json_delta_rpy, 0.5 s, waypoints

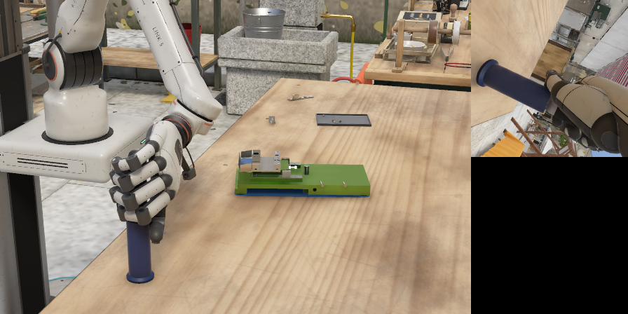R 384 -539 897, -69 -67 -28, 70 -71 -4, 0, tips 77 142 110, 32 85 132, 7 71 118, -17 66 103, -43 79 115. Base. Camera 948 -1615 1415, -27 90 -34, 96 29 0

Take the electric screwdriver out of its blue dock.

{"arm": {"position": {"x": 1.6, "y": -1.0, "z": -0.1}, "rotation": {"roll": 1.0, "pitch": 0.1, "yaw": 0.1}, "thumb": {"thumb_x": 13.9, "thumb_y": -5.9, "thumb_z": 2.7}, "index": {"index_x": -0.5, "index_y": -4.7, "index_z": -3.9}, "middle": {"middle_x": 0.0, "middle_y": -2.0, "middle_z": -5.3}, "ring": {"ring_x": 0.1, "ring_y": -0.5, "ring_z": -3.9}, "little": {"little_x": 0.0, "little_y": -0.9, "little_z": -0.8}}, "base": {"forward": 0.1, "left": 0.1, "turn_left": 0.0}}
